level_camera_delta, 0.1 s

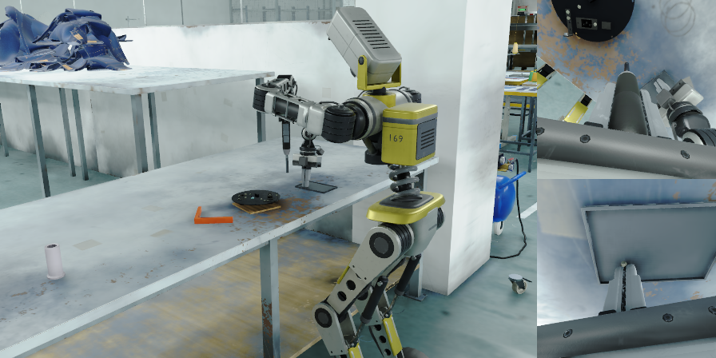R 133 632 2146, -9 98 -16, 86 0 -51, 2. L 58 417 2036, 1 100 0, 14 0 99, 30. Base. Camera 649, -1 27 96, 100 3 0

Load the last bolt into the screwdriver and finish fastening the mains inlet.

R500494500500498501498 L500499500500500500490 B500500500
